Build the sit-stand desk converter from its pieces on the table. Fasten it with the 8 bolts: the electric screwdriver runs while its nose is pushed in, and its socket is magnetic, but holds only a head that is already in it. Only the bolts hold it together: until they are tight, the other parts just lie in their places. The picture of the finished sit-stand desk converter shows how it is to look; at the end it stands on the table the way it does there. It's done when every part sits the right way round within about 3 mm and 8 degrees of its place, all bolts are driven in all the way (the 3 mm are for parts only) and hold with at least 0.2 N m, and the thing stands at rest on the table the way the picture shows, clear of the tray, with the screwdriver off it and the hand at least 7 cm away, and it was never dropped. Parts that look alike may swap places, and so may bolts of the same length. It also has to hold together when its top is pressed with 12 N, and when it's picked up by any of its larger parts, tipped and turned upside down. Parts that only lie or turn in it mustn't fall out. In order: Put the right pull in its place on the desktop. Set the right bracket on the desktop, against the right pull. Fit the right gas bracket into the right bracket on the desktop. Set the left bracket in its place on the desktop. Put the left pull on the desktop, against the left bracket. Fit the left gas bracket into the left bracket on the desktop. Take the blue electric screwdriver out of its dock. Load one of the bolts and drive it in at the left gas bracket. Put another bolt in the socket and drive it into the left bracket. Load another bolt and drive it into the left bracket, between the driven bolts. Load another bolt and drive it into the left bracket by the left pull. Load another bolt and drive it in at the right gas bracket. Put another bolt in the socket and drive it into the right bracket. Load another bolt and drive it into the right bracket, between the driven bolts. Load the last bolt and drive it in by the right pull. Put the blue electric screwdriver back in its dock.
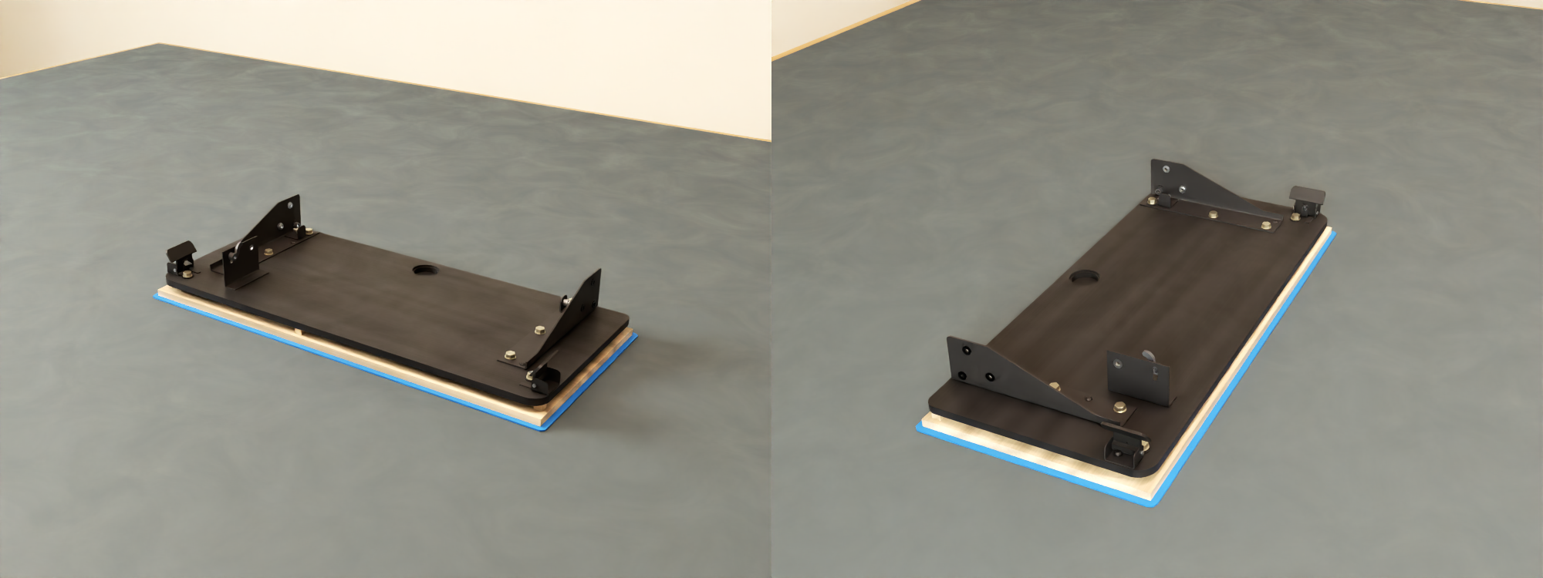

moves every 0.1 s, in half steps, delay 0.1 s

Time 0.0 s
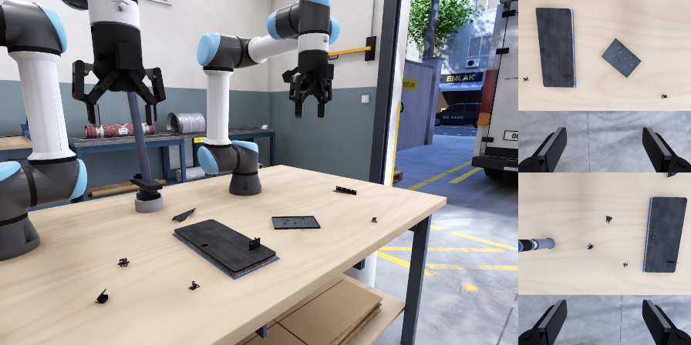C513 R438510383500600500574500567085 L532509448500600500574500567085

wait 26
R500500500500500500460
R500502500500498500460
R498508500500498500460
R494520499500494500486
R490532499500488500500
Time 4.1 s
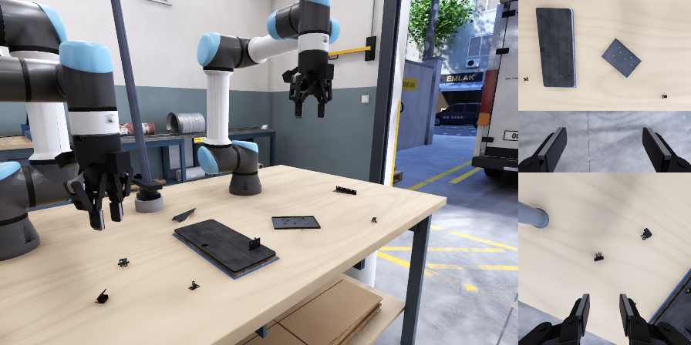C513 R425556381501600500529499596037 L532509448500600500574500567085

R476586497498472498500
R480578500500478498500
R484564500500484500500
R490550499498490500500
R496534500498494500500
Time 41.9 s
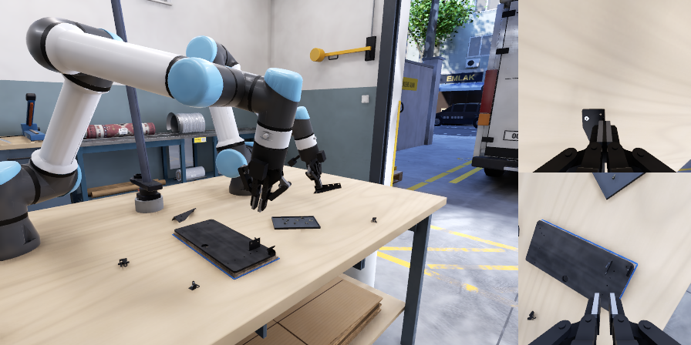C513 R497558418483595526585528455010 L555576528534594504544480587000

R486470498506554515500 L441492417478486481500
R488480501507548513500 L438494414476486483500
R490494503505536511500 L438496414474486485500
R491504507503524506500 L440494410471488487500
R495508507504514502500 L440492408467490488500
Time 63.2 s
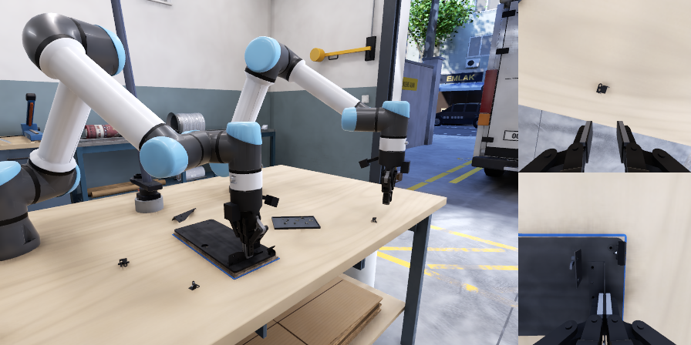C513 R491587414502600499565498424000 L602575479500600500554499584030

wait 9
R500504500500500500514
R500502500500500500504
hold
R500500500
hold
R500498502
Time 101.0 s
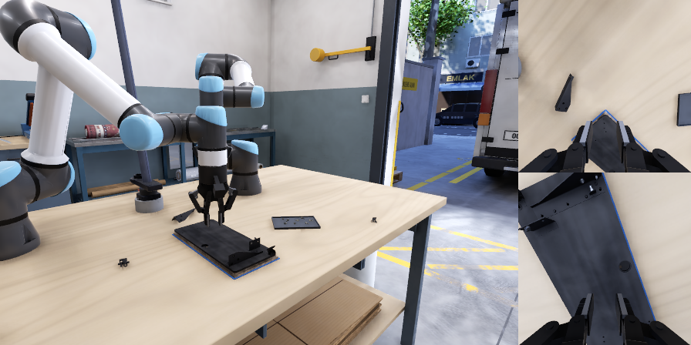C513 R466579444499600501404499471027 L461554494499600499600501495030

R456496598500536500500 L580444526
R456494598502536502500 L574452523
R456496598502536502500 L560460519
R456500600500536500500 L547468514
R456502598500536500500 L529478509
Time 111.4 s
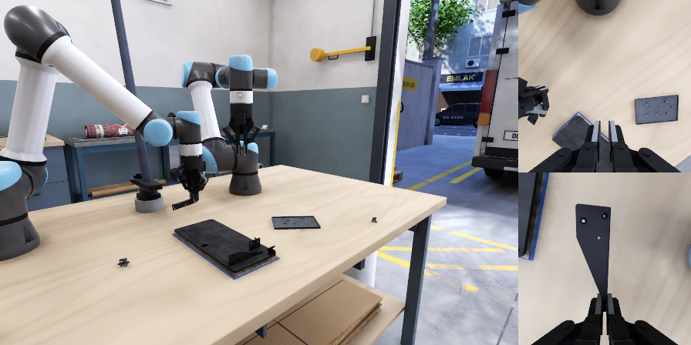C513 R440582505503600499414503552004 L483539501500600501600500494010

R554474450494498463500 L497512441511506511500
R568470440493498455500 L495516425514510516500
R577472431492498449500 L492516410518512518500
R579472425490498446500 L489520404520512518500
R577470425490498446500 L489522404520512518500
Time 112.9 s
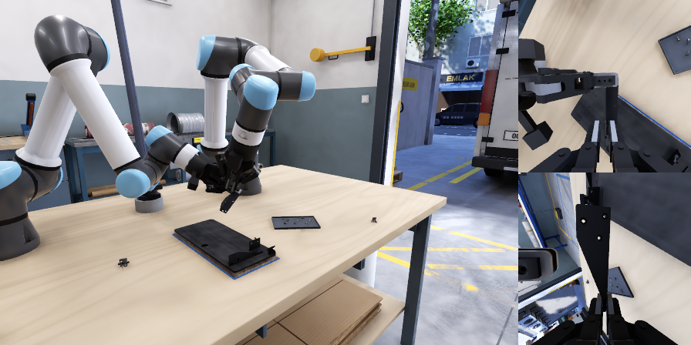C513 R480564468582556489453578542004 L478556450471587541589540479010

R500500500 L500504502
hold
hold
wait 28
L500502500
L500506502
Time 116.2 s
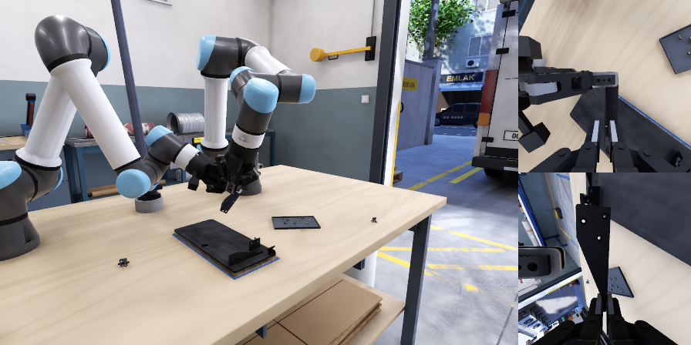C513 R480565468582556489453578542004 L478557450471587541589540479010

L500512504502500502500
L497518506502500504500
L495522507502500504500
L493524509500500504500
L493524509
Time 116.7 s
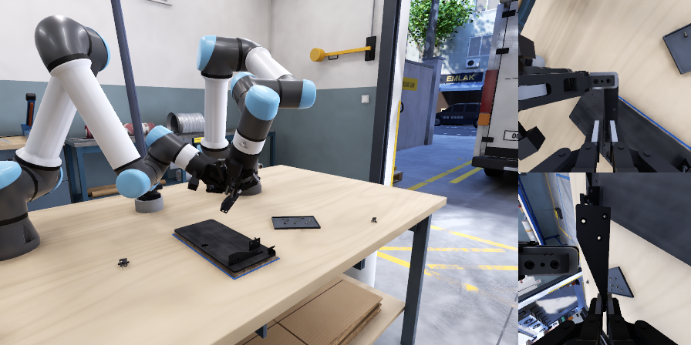C513 R480565468582556489453578542004 L478560451469586542588542479010

L493518507
L496512504500498500500
L496508502
hold
L500500500
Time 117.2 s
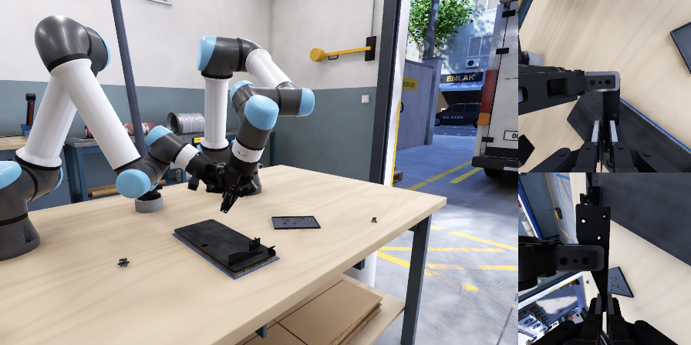C513 R480565468582556489453578542004 L476565453468585541588543480010

L502500500500500500490
L500500500
hold
hold
hold
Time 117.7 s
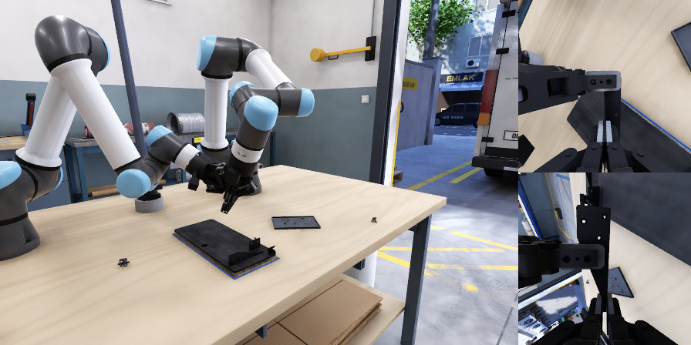C513 R480565468582556488453578542004 L476565453468585541588543480000

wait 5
R498500500500500498514
R498500500500500498506
hold
hold
hold
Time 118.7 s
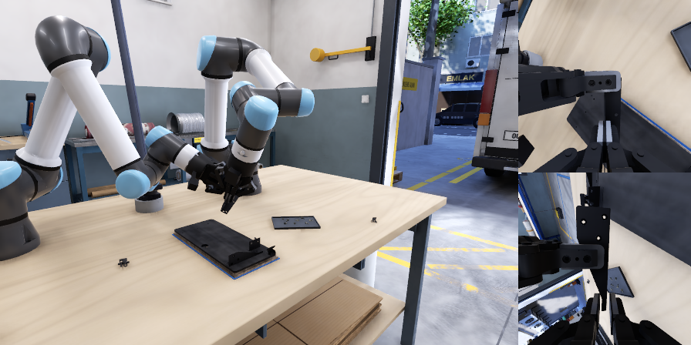C513 R480565468582555489453578542012 L476565453468585541588543480000

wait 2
R498500502
R496498504
R492494503
R488490503
R481484504
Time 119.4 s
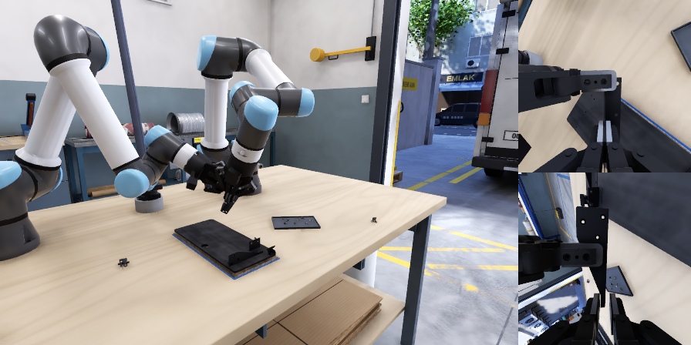C513 R479564468582555489453578542012 L476565453468585541588543480000

R475482505
R477484503
R482486502
R490492501
R494496501
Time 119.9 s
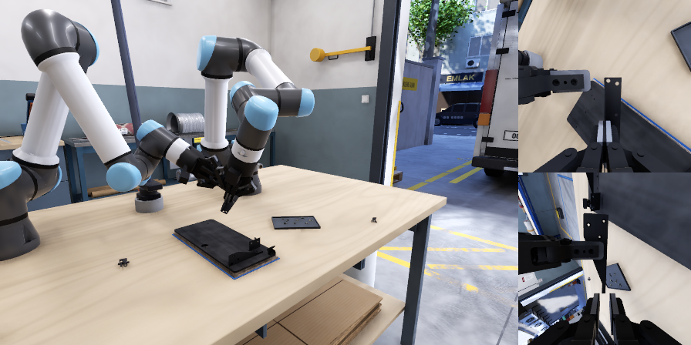C513 R473560469583555489454578542012 L476565453468585541588543480000

hold
hold
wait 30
R498498500
R494496499
R486492498500498502500
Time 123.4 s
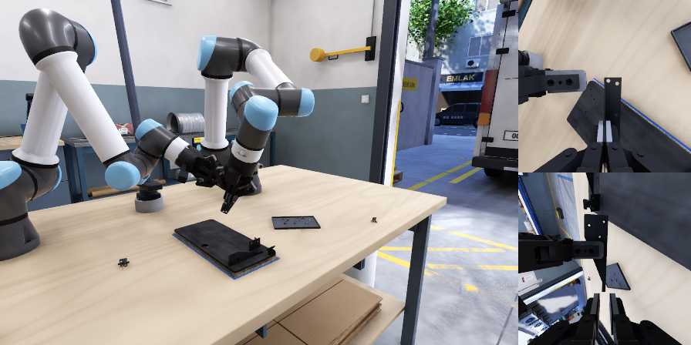C513 R473559469582555489453578542012 L476565453468585541588543480000

R477492493497496506516
R464494484497492512500
R453502470496486518500
R443510455493478525500
R435516440490472531500
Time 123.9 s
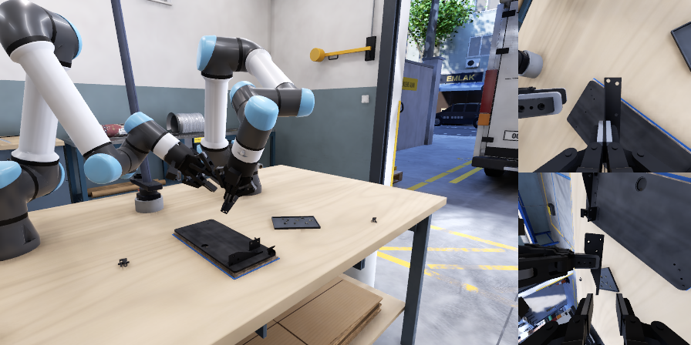C513 R463559464577563494442574534028 L476565453468585541588543480000

R430522431488470535500 L498500502498502500500
R428528425487470539500 L492502503496506500500
R429528423487468541500 L479506508490512497500
R429526423487468541500 L466512512483518492500
R431524423487470541500 L450518516473526489500
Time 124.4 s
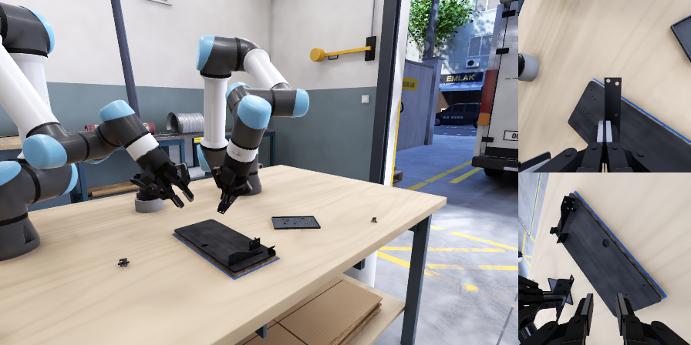C513 R444566445553585504415553506028 L473566454471588539587541472000

R429524423487468541500 L437524519467534488500
R428526425487468541500 L427526522461538485500
R426528425485468541500 L421526523459540485500
R434526428485472539500 L427528520463536488500
R444524431488474535500 L440532517469530490500
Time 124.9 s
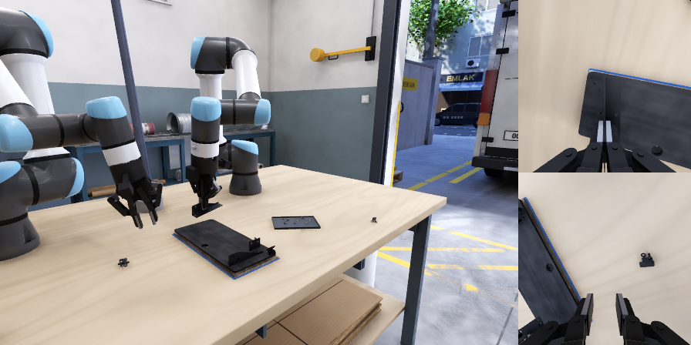C513 R425573425519598505405519474028 L455573459492598515575516436000

R456526444491480527500 L456534513477522493500
R469526458492486519500 L473532509485514494500
R483524476492492513500 L485534504
R493520489495496507500 L494532501
R498514496 L500526500
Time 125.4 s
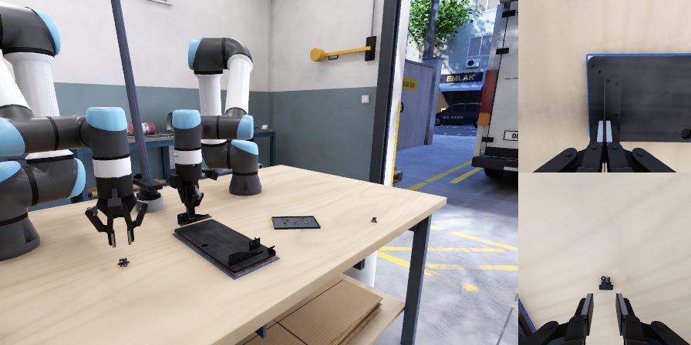C513 R416580414500600500408500460028 L446582461499600501565502424000

R500508498 L500518498
R500502498 L500510498
hold
hold
hold
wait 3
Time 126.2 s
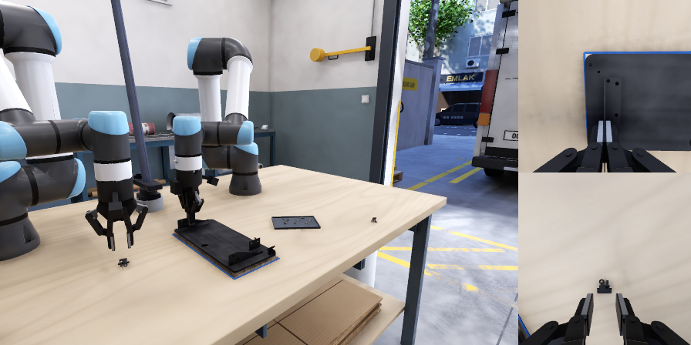C513 R416581413499600500408499460028 L446586461499600501565502424000

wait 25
L498500500
hold
L500502500
hold
L500504500
L500504500
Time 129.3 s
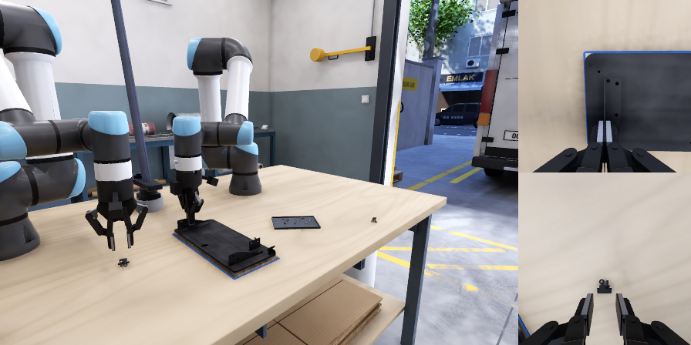C513 R416581413499600500408499460028 L446586461499600501565502424000

hold
hold
L500500500
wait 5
L500502500
L500504500
hold
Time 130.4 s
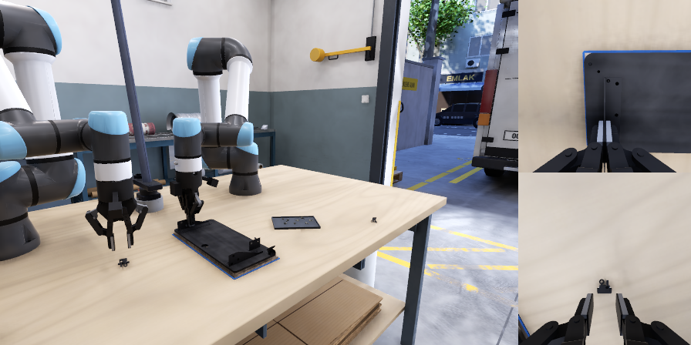C513 R416581413499600500408499460028 L446587461499600501565502424000

hold
L500502500
hold
L500504500
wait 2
L500504500500500500500
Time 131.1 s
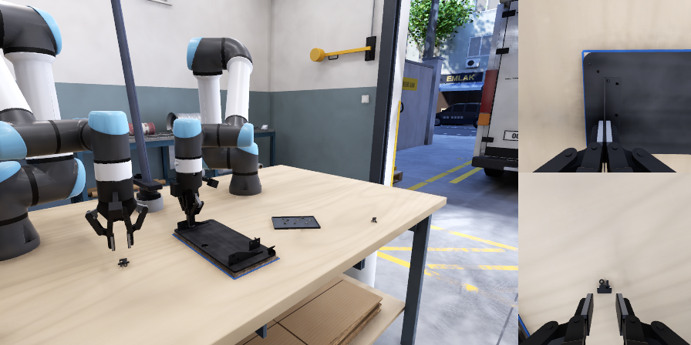C513 R416581413499600500408499460028 L446587461498600501565502424000

hold
hold
hold
L500502500
hold
L500504500
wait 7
L500502500
L500500500500500500514
L500500500500500500504
hold
hold
hold
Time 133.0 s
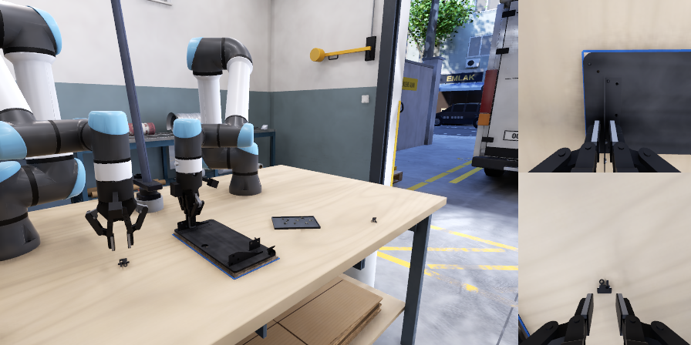C513 R416581413499600500408499460028 L446587461498600501565502424010

hold
L500498500
L500496500
L500492500
L500484498
L500476498500500500520
L500468498
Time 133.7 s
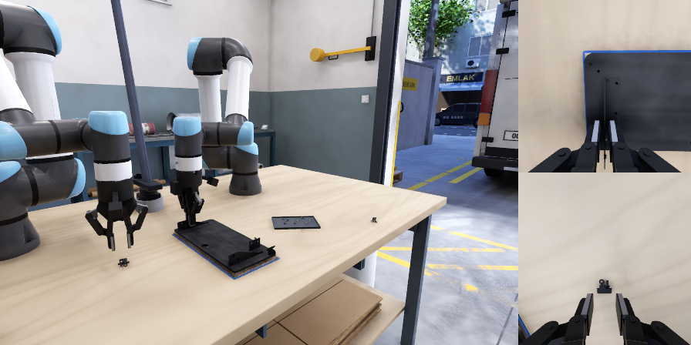C513 R416581413499600500408499460028 L446585461498600501565502424010

L500470498
L502478500
L502488502
hold
hold
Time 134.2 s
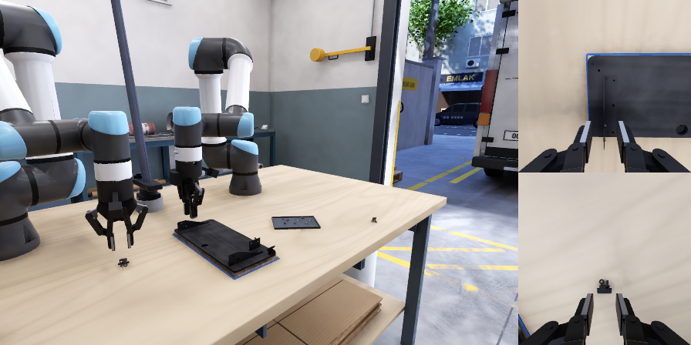C513 R416581413499600500408499460028 L446579461498600501565502424030

hold
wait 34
R500502498
R502506498
R502516498
R500524500
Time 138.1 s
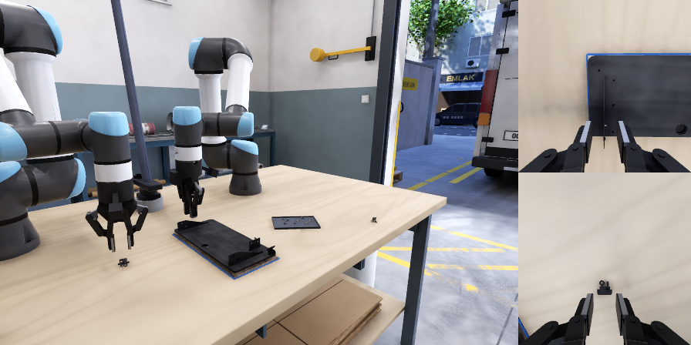C513 R416582413499600500408499460028 L446579461498600501565502424030

R500528500498500498500
R500528500
R498526502
R500518500
R500510500
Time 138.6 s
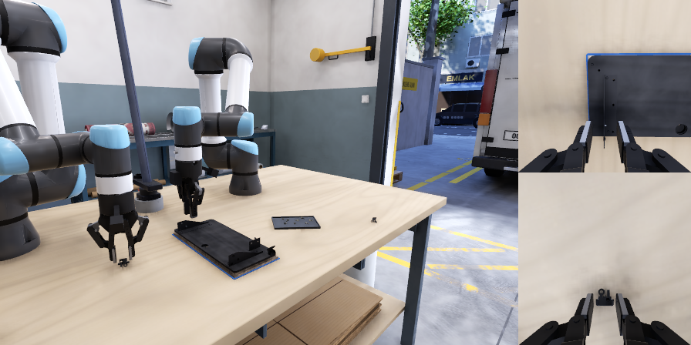C513 R416589413500600499408500460028 L446579461498600501565502424030

R498506500
hold
hold
hold
R500500500500500500472
hold
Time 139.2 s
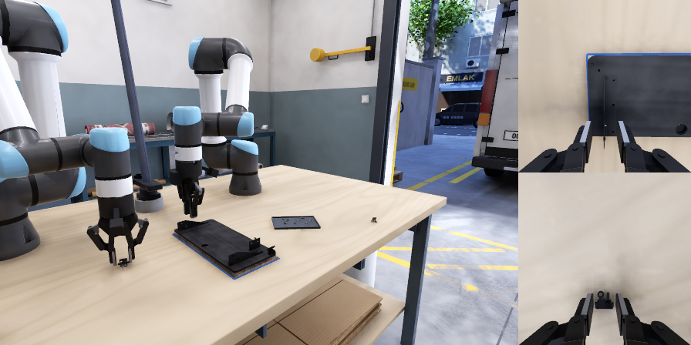C513 R415590413500600499408500460028 L446579461498600501565502424030

hold
hold
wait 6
R500498500
R500494498
R500484498
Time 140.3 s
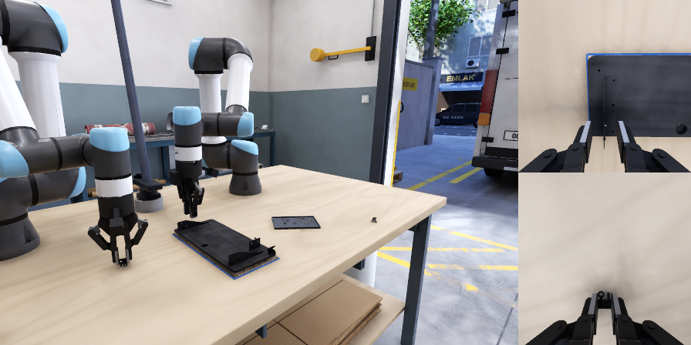C513 R415590413500600499408500460016 L446579461498600501565502424030

R502474498
R502468500
R500468500
R500472500
R500482500
